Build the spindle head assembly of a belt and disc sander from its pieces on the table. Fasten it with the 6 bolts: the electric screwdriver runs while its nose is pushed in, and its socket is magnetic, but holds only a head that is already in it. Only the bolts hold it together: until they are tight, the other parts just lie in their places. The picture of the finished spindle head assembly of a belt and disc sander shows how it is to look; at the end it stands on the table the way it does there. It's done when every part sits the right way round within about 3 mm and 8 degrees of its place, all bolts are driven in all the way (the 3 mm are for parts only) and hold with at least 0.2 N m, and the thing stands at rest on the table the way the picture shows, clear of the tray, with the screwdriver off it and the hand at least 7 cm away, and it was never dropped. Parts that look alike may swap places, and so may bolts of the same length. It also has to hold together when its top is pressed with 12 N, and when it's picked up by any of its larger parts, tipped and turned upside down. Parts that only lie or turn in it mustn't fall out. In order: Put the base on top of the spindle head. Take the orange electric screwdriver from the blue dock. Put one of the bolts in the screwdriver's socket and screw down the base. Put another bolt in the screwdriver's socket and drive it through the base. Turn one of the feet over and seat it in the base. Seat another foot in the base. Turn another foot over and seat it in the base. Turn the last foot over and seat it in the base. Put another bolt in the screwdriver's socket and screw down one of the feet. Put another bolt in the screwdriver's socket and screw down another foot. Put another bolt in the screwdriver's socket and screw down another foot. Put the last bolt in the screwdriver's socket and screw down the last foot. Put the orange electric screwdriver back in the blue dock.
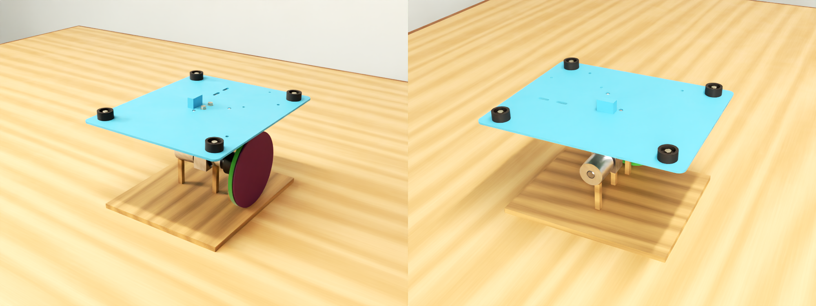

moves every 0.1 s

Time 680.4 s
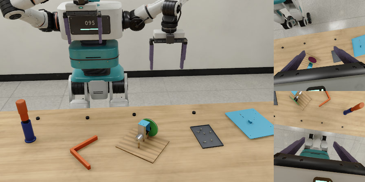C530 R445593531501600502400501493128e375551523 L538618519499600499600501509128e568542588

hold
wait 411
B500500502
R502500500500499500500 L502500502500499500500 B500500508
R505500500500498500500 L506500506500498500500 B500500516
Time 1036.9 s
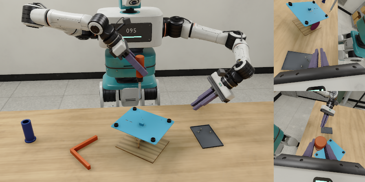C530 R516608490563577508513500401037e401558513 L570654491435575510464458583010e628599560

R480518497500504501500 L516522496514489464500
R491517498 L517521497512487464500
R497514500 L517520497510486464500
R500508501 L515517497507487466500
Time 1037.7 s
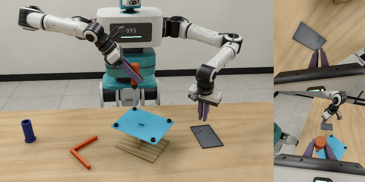C530 R510616489563578506510500400037e396561514 L582668489514596522416500554010e615595537

hold
L501501500500500499500
hold
hold
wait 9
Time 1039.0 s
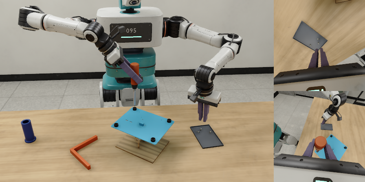C530 R510616489563578506510500400037e396561514 L582668489516596522416501554010e614595536

hold
hold
hold
hold
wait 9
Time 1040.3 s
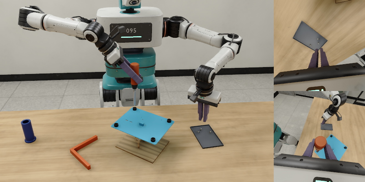C530 R510616489563578506510500400037e396561514 L582668489516596522416501554010e614595536

hold
hold
hold
hold
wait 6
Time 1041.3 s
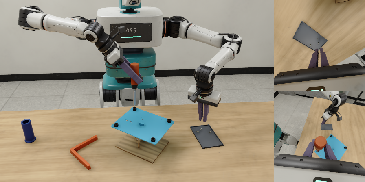C530 R510616489563578506510500400037e396561514 L582668489516596522416501554010e614595536

hold
hold
hold
hold
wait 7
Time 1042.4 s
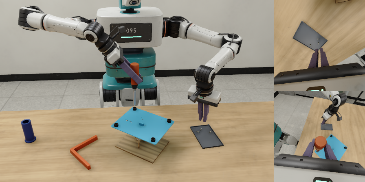C530 R510616489563578506510500400037e396561514 L582668489516596522416501554010e614595536

hold
hold
hold
hold
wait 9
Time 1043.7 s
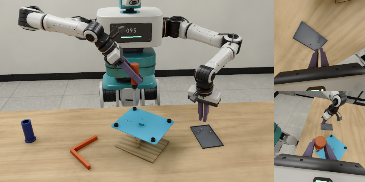C530 R510616489563578506510500400037e396561514 L582668489516596522416501554010e614595536

hold
hold
hold
hold
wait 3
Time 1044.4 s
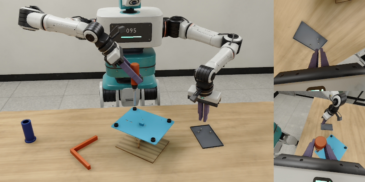C530 R510616489563578506510500400037e396561514 L582668489516596522416501554010e614595536

hold
hold
R500501499 L499503500
R500504498 L499508500
R500505498 L499515500
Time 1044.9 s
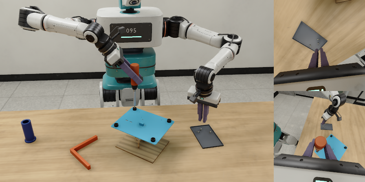C530 R510617489563578506510500400037e396561514 L582670489516596522416501554010e614596536

R500504499 L499520500
R500504500 L500519500
R500505500 L500515500
R500504499 L500510500
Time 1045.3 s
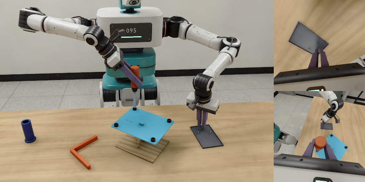C530 R510619488563578506510500400037e396562514 L582678489516596523416501554010e613599535

R501503500 L501507500500499500497
L501504500
R500502502 L500502500499500501500
L499501498497500502504
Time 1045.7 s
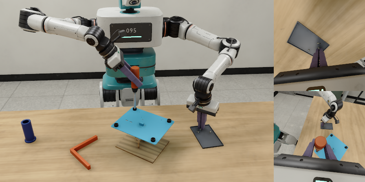C530 R511620488562578506510500400037e396562513 L582680489515596523415501553003e613600536

R499501501 L499501496494500504500
R499501500 L499502497490500507500
R499502499 L500503499488500508500
R500502499 L500503500489500507500
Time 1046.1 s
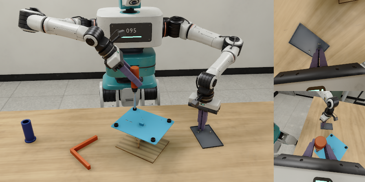C530 R510620488563577506510500400037e396563514 L582681488506599509415501553004e619600544

R501502499 L500502499492500505500
R502502499 L500502499496500503500
R502502500 L500502500499500501495
R500502502
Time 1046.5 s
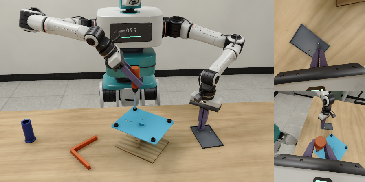C530 R511620488563578506510500400037e397562513 L582681487501600500415501553004e623600549

hold
R499501502
R498501501
R499502499
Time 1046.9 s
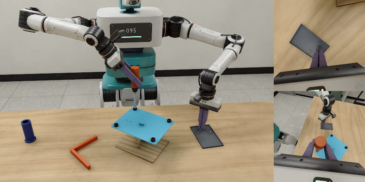C530 R511620489563578506510500400037e396562514 L582681488501600501415501553002e623600549

R500501497
hold
R501501498
R501501499
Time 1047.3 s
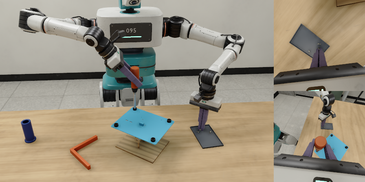C530 R511620488563578507510501400037e397563513 L582681487501600500415501553002e623600549

R501501500
hold
R500501499
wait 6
R500501500
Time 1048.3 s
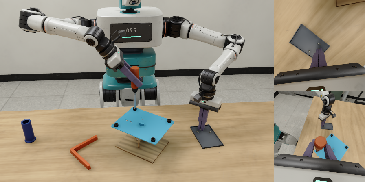C530 R511620488563578507510501400037e397563513 L582681487501600501415501553002e623600549

hold
hold
R500501499
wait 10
L501501500
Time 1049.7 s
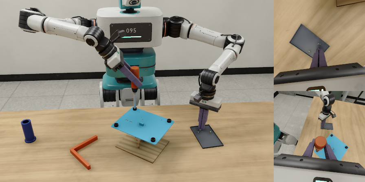C530 R511620488563578507510501400037e396563513 L582681487501600501415501553002e623600549

R500502499 L500497500
R500504499 L500491500
R500506499 L497482501500502503500
R501506499 L494475502499505508500
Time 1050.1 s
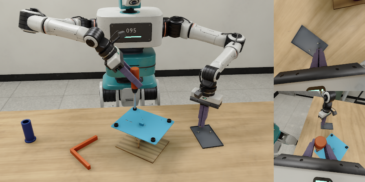C530 R511621488563577507510501400037e396563513 L581675488498600500416498555002e623598550

R501507499 L488472503497512517500
R501508500 L483472505495519526500
R501509500 L481471506492522531500
R500510500 L480469506489522532500
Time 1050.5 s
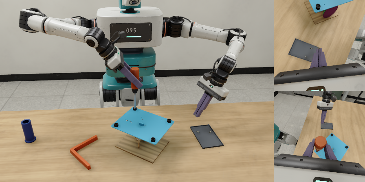C530 R511621488562578506509501400037e397563513 L573662490459591496441477577002e629596561

R500510499 L480469505486520532500e508498526
L480468504483519532500
L481467504480517531500
L481466504479515531500
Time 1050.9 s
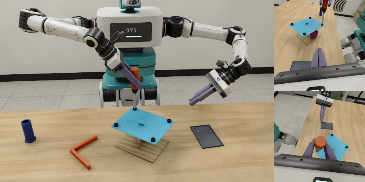C530 R511621488563578507509501400037e396563513 L565650492424565492472479594002e631597571

L481469503479512528500
L479474502481509524500
L474482501489505515500
L470489501496502506500
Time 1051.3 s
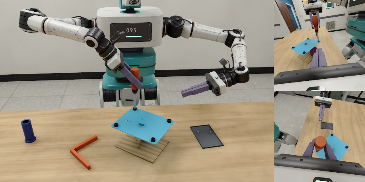C530 R511621488563578507509501400037e396563513 L554637493406532491490499599002e631600573

L474494501
L483499500
L492501499
L497501499
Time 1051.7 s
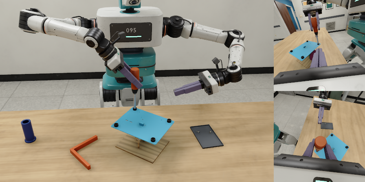C530 R511621488563578507509501400037e396563513 L547636494406532490490500599002e631601571

hold
hold
hold
hold
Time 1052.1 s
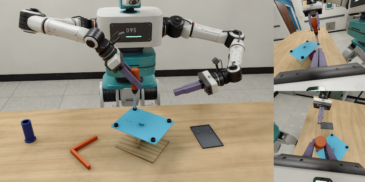C530 R511621488563578507509501400037e396563513 L547636494406532491490500599002e631601571

hold
hold
hold
hold
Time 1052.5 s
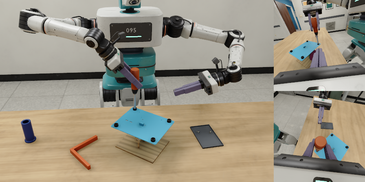C530 R511621488563578507510501400037e396563513 L547636494406532491490500599002e631601571

hold
hold
hold
hold
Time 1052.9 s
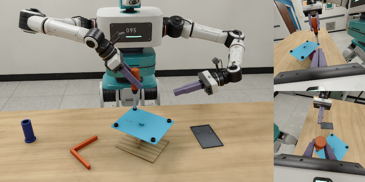C530 R511622488563578507510501400037e396563513 L547636494406532491490500599002e631601571

hold
hold
hold
hold
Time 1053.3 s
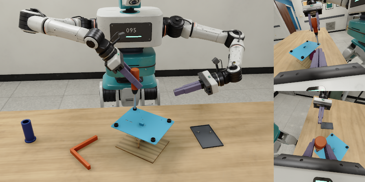C530 R511622488563578507510501400037e396563513 L547636494406532491490500599002e631601571

hold
hold
hold
hold
